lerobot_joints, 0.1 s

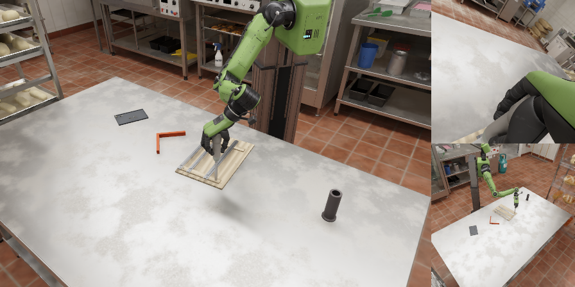R joints 23 42 89 -111 78, 467 -528 156, -3 -2 -100, -8 -100 2, 22, tips 16 20 124, 23 57 125, 6 57 125, -11 43 56. Torso joints 702. Base. Camera 1328 -779 845, -77 23 -59, 28 96 0
{"j1.pos": 22.6, "j2.pos": 41.8, "j3.pos": 89.4, "j4.pos": -110.8, "j5.pos": 78.0, "grip.pos": 23, "thumb_x.pos": 15.6, "thumb_y.pos": 20.2, "thumb_z.pos": 124.2, "index_x.pos": 23.5, "index_y.pos": 56.6, "index_z.pos": 124.7, "middle_x.pos": 5.9, "middle_y.pos": 57.3, "middle_z.pos": 124.8, "ring_x.pos": -10.7, "ring_y.pos": 43.0, "ring_z.pos": 56.3, "t1.pos": 702.3, "forward.pos": 0.0, "left.pos": 0.0, "turn_left.pos": 0.0}

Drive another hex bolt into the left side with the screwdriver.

{"j1.pos": 23.1, "j2.pos": 41.9, "j3.pos": 89.1, "j4.pos": -111.8, "j5.pos": 78.8, "grip.pos": 7, "thumb_x.pos": 16.7, "thumb_y.pos": 38.9, "thumb_z.pos": 120.0, "index_x.pos": 21.3, "index_y.pos": 47.8, "index_z.pos": 120.9, "middle_x.pos": 6.0, "middle_y.pos": 49.0, "middle_z.pos": 120.0, "ring_x.pos": -10.3, "ring_y.pos": 43.2, "ring_z.pos": 55.8, "t1.pos": 702.5, "forward.pos": 0.0, "left.pos": 0.0, "turn_left.pos": 0.0}
